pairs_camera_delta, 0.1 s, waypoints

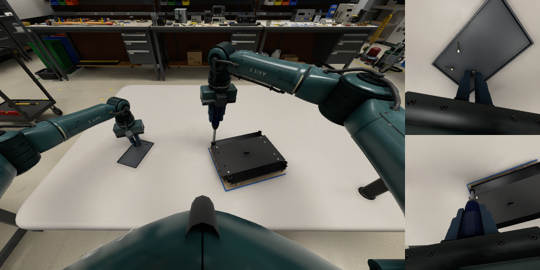R 50 -65 535, -1 70 71, 99 -11 12, 29. L -313 40 684, 1 71 70, -97 18 -18, 10. Base. Head 0 45. Camera 1289, 0 -71 -71

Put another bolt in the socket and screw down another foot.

R: position x=+0 y=+5 z=+6 rotation rx=-0.4 ry=+0.4 rz=-0.3 grip=-28 | L: position x=+0 y=-1 z=+4 rotation rx=+0.4 ry=+0.0 rz=+0.0 | base forward=+0 left=-1 turn_left=+0.0 | head pan=+0.1 tilt=+0.0
